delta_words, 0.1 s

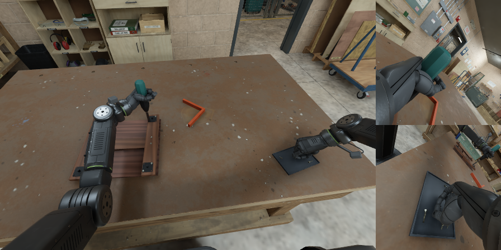R 442 599 344, 0 100 1, -100 0 -1, 0, tips 15 34 89, 16 45 90, 6 38 53, -8 36 47, -18 35 43. L -123 413 525, 99 1 12, 12 8 -99, 0, tips 12 -37 97, 18 -22 94, 6 -33 64, -8 -32 64, -19 -31 62. Base. Camera 598, 0 75 66, 100 0 0

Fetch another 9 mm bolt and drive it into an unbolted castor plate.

R down 2 away 1 tipaway 0t501504498i500496498m500500501r500499500l500500500 L down 6 tipright 1t507483493i504518482m500499495r500498492l501498488 B500500500
